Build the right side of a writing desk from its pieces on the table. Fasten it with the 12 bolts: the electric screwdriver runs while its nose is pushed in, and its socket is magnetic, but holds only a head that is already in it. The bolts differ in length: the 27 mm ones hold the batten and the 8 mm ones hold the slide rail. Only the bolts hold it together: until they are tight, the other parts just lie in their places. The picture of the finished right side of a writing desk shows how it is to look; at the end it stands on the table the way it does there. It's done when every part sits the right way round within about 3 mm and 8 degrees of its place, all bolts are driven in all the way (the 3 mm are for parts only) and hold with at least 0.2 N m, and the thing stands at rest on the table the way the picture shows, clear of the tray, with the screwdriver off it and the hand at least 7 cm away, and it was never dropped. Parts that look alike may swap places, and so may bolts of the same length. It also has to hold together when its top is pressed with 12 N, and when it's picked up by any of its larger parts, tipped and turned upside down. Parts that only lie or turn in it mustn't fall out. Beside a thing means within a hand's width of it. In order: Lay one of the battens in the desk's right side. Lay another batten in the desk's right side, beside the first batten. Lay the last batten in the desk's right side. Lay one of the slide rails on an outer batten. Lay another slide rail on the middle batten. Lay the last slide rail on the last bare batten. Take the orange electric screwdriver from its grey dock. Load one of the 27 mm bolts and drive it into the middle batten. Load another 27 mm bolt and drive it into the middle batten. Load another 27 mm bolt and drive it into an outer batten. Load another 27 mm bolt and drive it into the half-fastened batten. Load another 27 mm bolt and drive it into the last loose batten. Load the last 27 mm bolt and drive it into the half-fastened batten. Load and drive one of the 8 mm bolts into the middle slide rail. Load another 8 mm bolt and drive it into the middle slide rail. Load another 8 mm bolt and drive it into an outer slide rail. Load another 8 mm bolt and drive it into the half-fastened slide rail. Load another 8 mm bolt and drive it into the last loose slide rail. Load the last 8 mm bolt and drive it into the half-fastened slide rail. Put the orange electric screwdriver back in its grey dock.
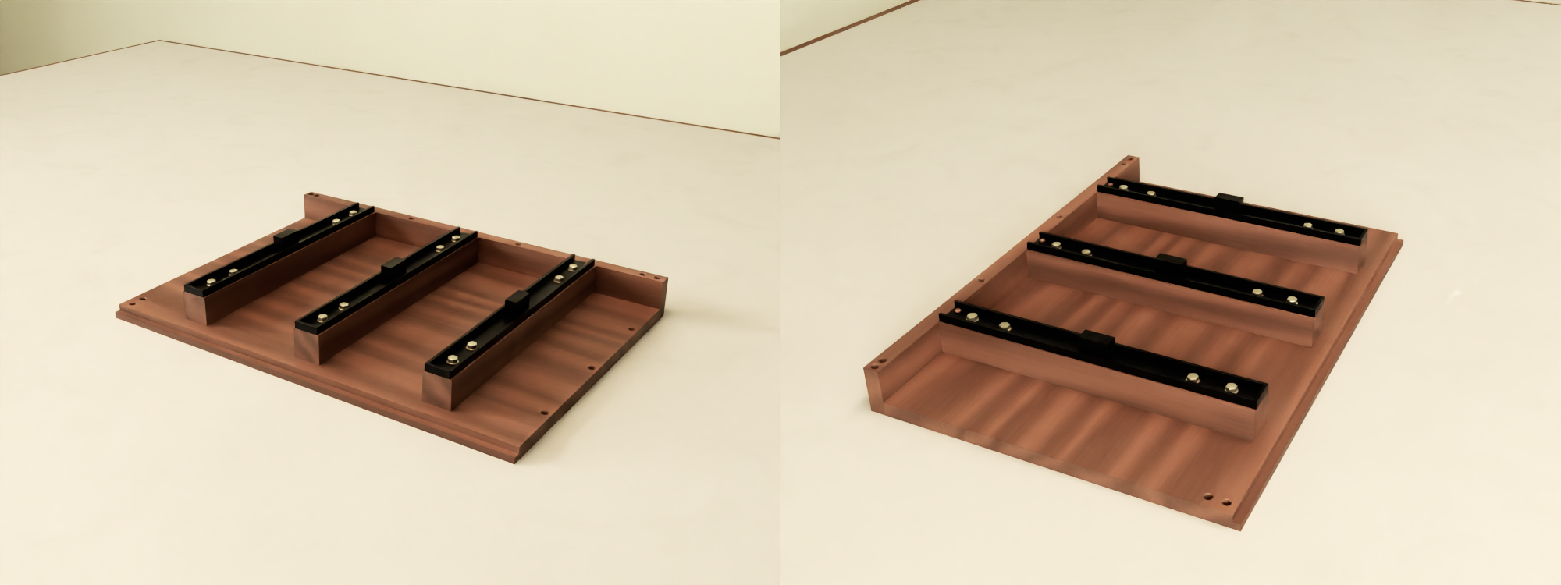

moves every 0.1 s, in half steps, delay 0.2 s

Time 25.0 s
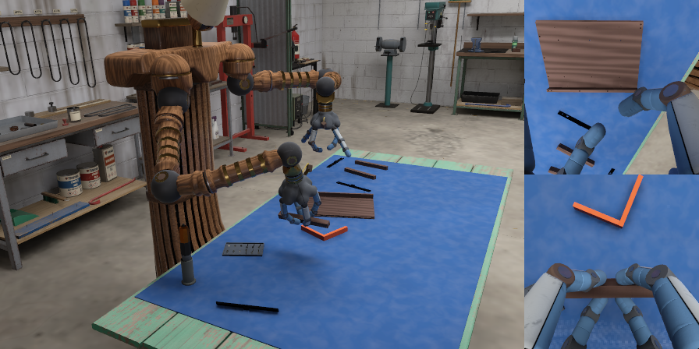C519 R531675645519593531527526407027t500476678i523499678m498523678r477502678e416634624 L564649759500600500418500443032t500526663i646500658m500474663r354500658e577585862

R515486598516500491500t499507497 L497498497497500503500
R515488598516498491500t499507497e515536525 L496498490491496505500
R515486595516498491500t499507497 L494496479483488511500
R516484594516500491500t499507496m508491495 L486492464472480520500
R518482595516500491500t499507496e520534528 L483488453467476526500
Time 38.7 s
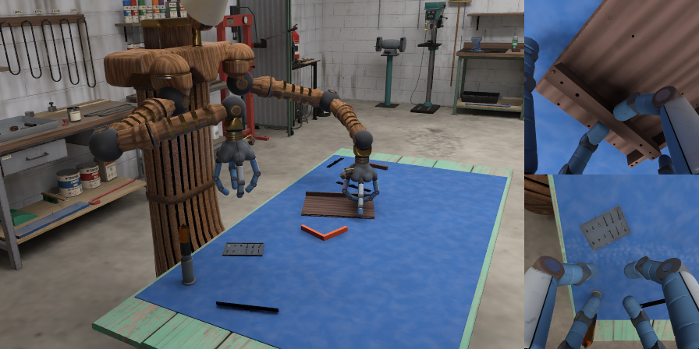C519 R473644639500600500525500403056t500462678i538500679m500538679r463500679e373595617 L601702740500600501402499519015t500517663i627500671m500482663r373500671e578609839

L503508506
L501508504
L500506503
L500504503
hold
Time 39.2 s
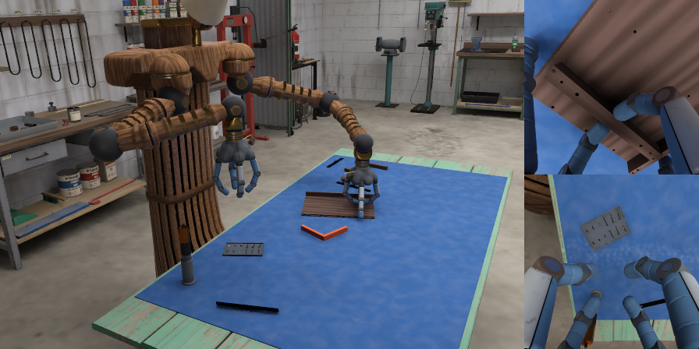C519 R473644639500600500525500403056t500462678i538500679m500538679r463500679e373594617 L602706741500600502402499519015t500517663i627500671m500482663r373500671e578610839

hold
L496502504
hold
Lt500498499
L499498501m500504498
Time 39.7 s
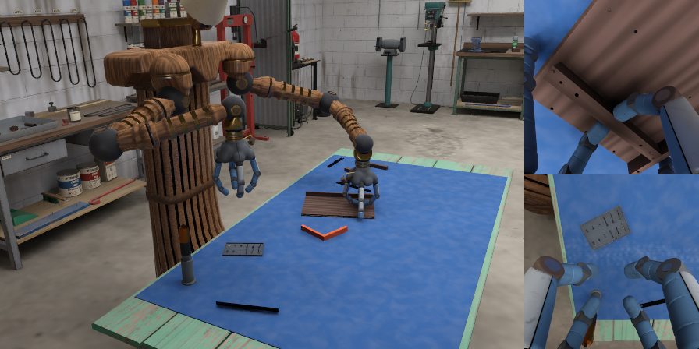C519 R473644639500600500525500403056t500462678i538500679m500538679r463500679e373594617 L602707741500600502402500519015t500517662i627500671m500482663r373500671e578611839

L500500500
hold
Lm500503498
hold
Lt500498499
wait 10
Lm501502499
hold
hold
hold
hold
hold
Lt500499500m500501500
Lt500501500m500499500
Lt500502500m500498500
Lt500503500m500497500
Lt500506500i508500495m500494500r492500495
Lt500506500i513500491r487500491
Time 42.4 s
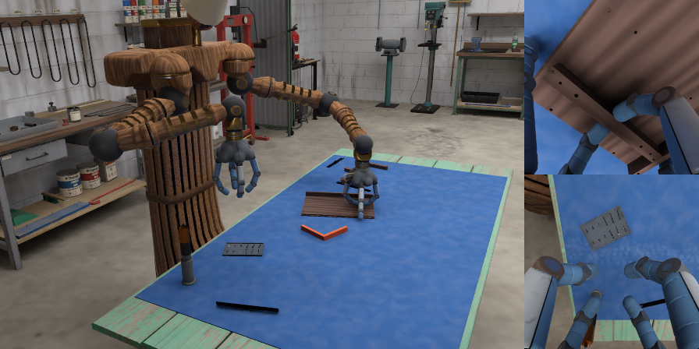C519 R473644639500600500525500403056t500462678i538500679m500538679r463500679e373594617 L602707741500600502402499519014t500517662i627500671m500483662r373500671e578611839

Li513500490r487500490
Li510500492r490500492
Li507500494r493500494
hold
Lt500500501
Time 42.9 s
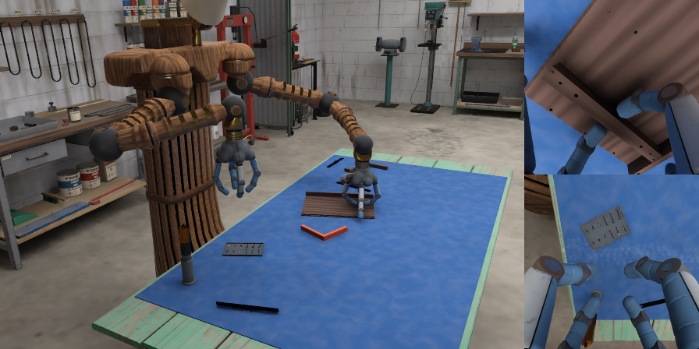C519 R473644639500600500525500403056t500462678i538500679m500538679r463500679e373594617 L602707741500600502402499519027t500524662i641500662m500477662r359500662e578611839

L500496503i501500499r499500499
L500486503i501500499r499500499
L500470503
L499448501e507472502
L499428501
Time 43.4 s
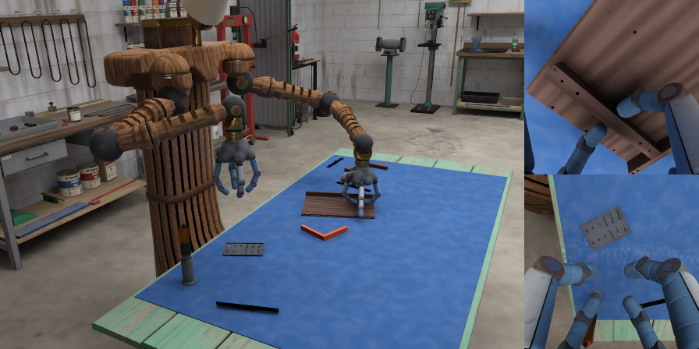C519 R473644639500600500525500403056t500462678i538500679m500538679r463500679e373594617 L602706741500600502402500519027t500524663i645500658m500477662r355500658e578611839

L501412504e511454506
L505414517500498500500
L515442549500488500500
L525474583500482503500e489486565
L529494599500480503500
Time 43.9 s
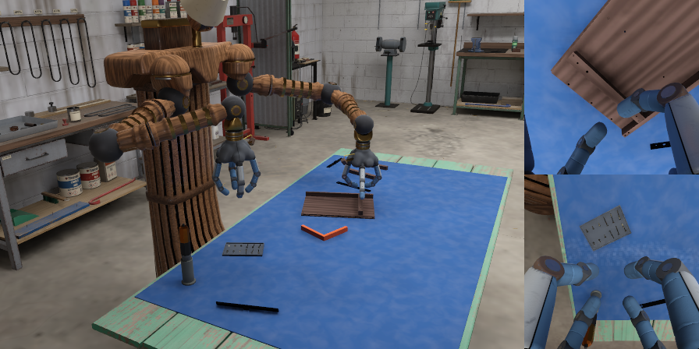C519 R473644638500600500525500403056t500462678i538500679m500538679r463500679e373595617 L603685744501600501401501517027t500524663i646500657m500477662r354500657e580600843

L529500599500478500500
L526498599500478500500e478498573
L525494600500478500500
L528496600500478500500e472494570
L529500599500478500500
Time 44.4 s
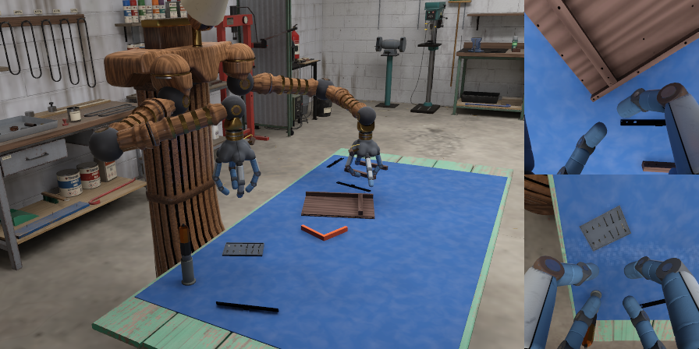C519 R473644639500600500525500403056t500462678i538500679m500538679r463500679e373595617 L611683770500600501400500497027t500524663i646500657m500477662r354500657e575598864

L530500600500478500500
L529502599500478500500e470498556
L526498599500478500500
L523496598501478499500
L526498599501478499500e470496544
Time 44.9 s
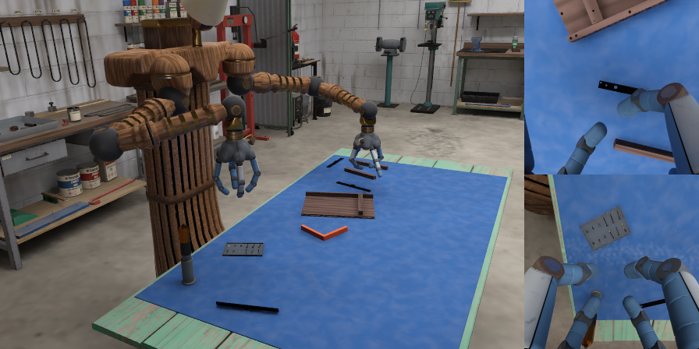C519 R473644639500600500525500403056t500462678i538500679m500538679r463500679e373595617 L619683798500600500403500475027t500524663i646500657m500477662r354500657e566597884

L530498597500480500500
L532498596501480501500e473496533
L529498596501478501500
L526496599500478500500e473494533
L525496600500478497500
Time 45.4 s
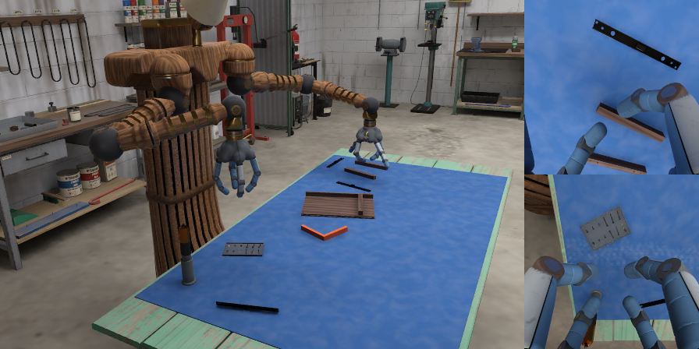C519 R473644639500600500525500403056t500462678i538500679m500538679r463500679e374595617 L628683825499600500410499456027t500524663i646500657m500477662r354500657e556597898

L528494597501478499500
L530496597500478500500e484496515
L529500599500478500500
L525500597501480499500
L524504593501480499500e490502510
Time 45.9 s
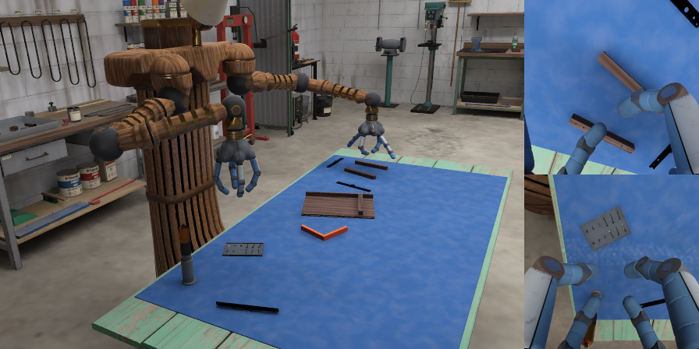C519 R473644639500600500525500403056t500462678i538500679m500538679r463500679e374595617 L636682853499600499422499438027t500524663i646500657m500477662r354500657e548596906

L525508583501480499500
L519530562501484499500
L511548536501490499500
L505546514
L501532504e506512492
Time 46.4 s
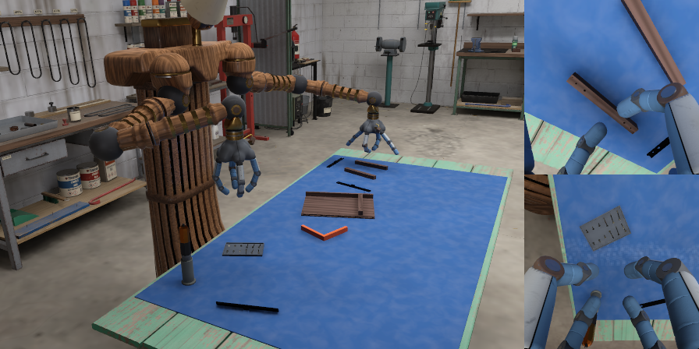C519 R473644639500600500525500403056t500462678i538500679m500538679r463500679e374594617 L642688874499600499434499425027t500524663i646500657m500477662r354500657e545598908

L499514501
hold
hold
hold
hold
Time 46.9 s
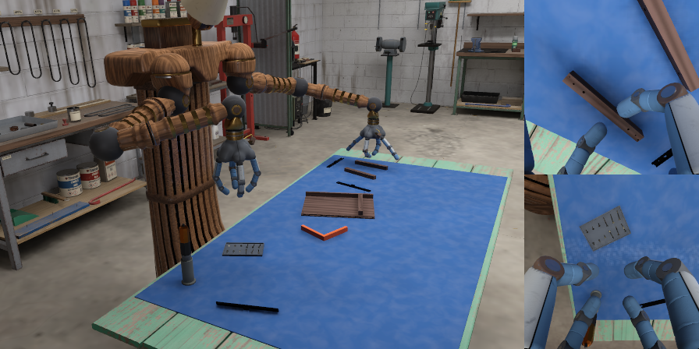C519 R473644639500600500525500403056t500462678i538500679m500538679r463500679e374594617 L643694876500600500435499424027t500524663i646500657m500477662r354500657e546602907

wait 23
L498502504
L500510511
L501524521
L505538531
L505544528
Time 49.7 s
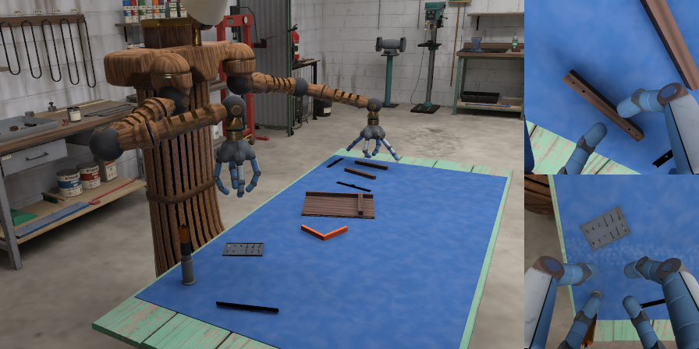C519 R473644639500600500525500403056t500462678i538500679m500538679r463500679e374594617 L643695876500600500434499424027t500524663i646500657m500477662r354500657e546602907

L502542514
L500536503e508516488
L499526501
L499514499
hold
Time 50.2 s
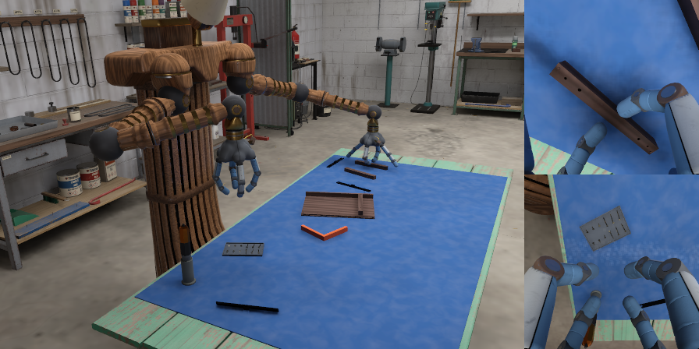C519 R473644639500600500525500403056t500462678i538500679m500538679r463500679e374595617 L645707882499600499435499424027t500524663i646500657m500477662r354500657e547609904

hold
hold
Lt500495500m500504501
hold
Lt500495499m500505500
Lt500494500m500506500
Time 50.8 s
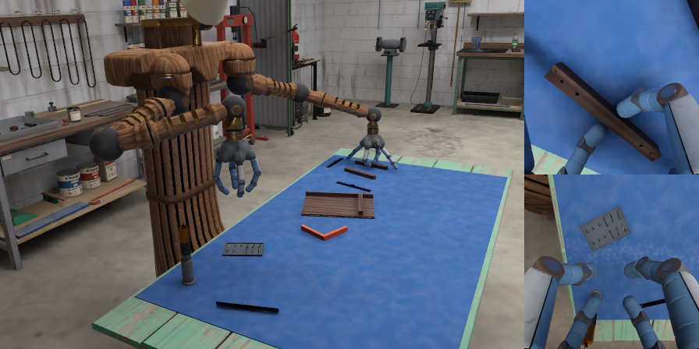C519 R473644639500600500525500403056t500462678i538500679m500538679r463500679e374594617 L645709882500600500435499424025t500523663i646500657m500477663r354500657e547610904

Lt500495500m500506500
Lt500499499m500502498
Lt500498497i495500505m500504496r505500504
Li492500506r508500506
Lt500496498m500506497r508500506
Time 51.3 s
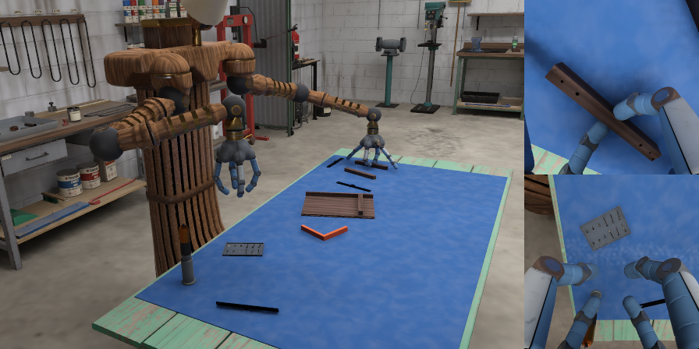C519 R473644639500600500525500403056t500462678i538500679m500538679r463500679e374594617 L645709882500600500435500424015t500517664i646500657m500482665r354500657e547610904

Li494500504r507500505
Lr505500504
R497500500 Li502500498r505500504
Lr505500504
Lr506500504
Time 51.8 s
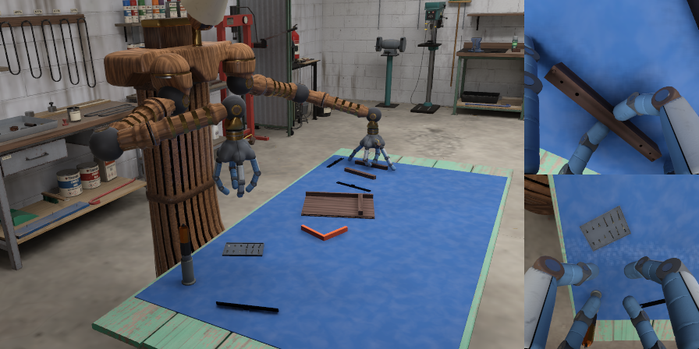C519 R473644639500600500525500403056t500462678i538500679m500538679r463500679e374594617 L645709882500600500435499424015t500517663i632500669m500483664r364500665e547610904

Lr505500503
hold
Lr502500501
hold
L497492500
L497484500
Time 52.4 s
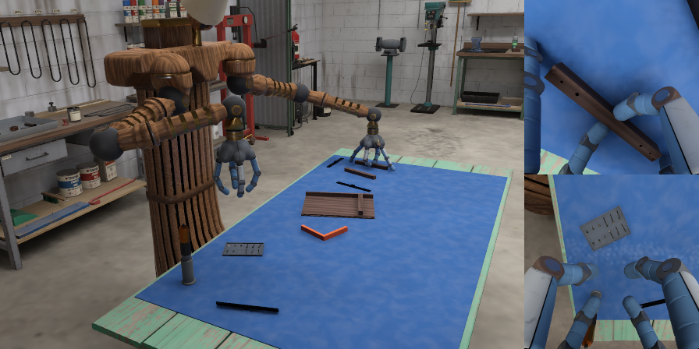C519 R473644639500600500525500403056t500462678i538500679m500538679r463500679e374595617 L645709882500600500435499424015t500517664i630500670m500483664r372500670e547610904

L500470500
L501454499t500496497
L501450499
L497460500e504476504
L496476498
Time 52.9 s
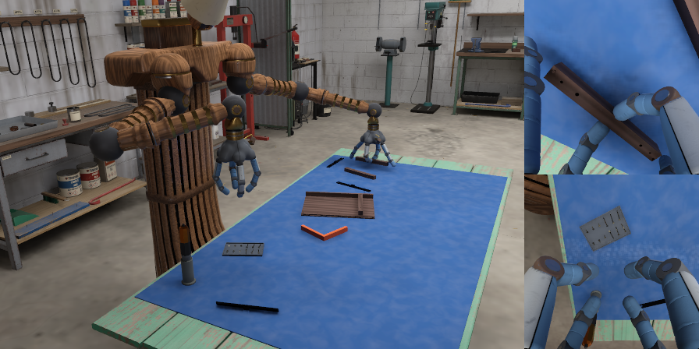C519 R473644639500600500525500403056t500462678i538500679m500538679r463500679e374595617 L646702882500600500434500424015t500517663i630500670m500483664r372500671e546607905

hold
hold
hold
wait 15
L497488500
L496474498
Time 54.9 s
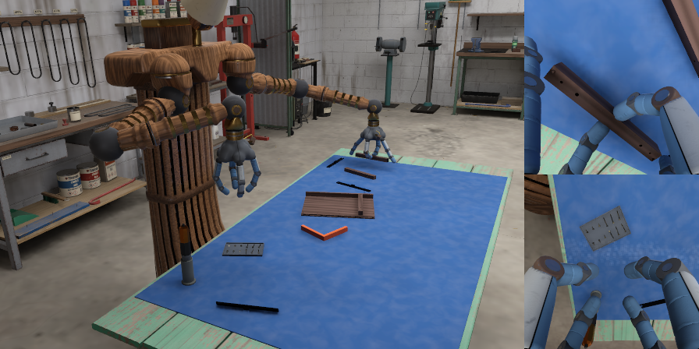C519 R473644639500600500525500403056t500462678i538500679m500538679r463500679e374595617 L645698882500600500435499424015t500517663i630500670m500483664r372500671e546604906

L492456491
L485438478500504500500
L477440458500510500500e497468511
L464460432500516500500
L456482415500518500500e500490503
